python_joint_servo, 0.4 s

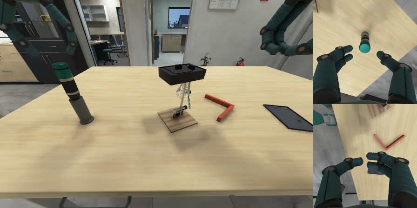R joints 75 71 -49 111 93 -101 58, 428 -258 244, -1 -2 -100, 100 -2 -1, 6, tips 0 -12 129, 12 11 131, -12 11 131. L joints 78 64 -50 94 89 -104 -13, 494 267 248, -1 1 -100, -51 86 1, 57, tips 0 37 145, 12 -36 147, -12 -37 146. Torso joints 475. Base. Head 0 35. Camera 196 0 285, 82 0 -57, 0 -100 0
right.servo_j([1.308, 1.231, -0.851, 1.937, 1.628, -1.770, 1.008])
right.gripper.move(0.006)
right.move_thumb(0.000, -0.012, 0.129)
right.move_index(0.012, 0.011, 0.131)
right.move_middle(-0.012, 0.011, 0.131)
left.servo_j([1.367, 1.109, -0.867, 1.644, 1.546, -1.807, -0.223])
left.gripper.move(0.057)
left.move_thumb(0.000, 0.037, 0.145)
left.move_index(0.012, -0.036, 0.147)
left.move_middle(-0.012, -0.037, 0.146)
torso.move(0.475)
base.move(0.000, 0.000, 0.000)
head.move(0.001, 0.613)

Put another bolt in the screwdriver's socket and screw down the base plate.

right.servo_j([1.311, 1.225, -0.853, 1.928, 1.625, -1.772, 1.005])
right.move_middle(-0.012, 0.011, 0.130)
left.servo_j([1.278, 1.081, -0.902, 1.648, 1.472, -1.725, -0.231])
left.gripper.move(0.030)
left.move_thumb(0.000, 0.034, 0.146)
left.move_index(0.012, -0.033, 0.147)
left.move_middle(-0.012, -0.033, 0.147)
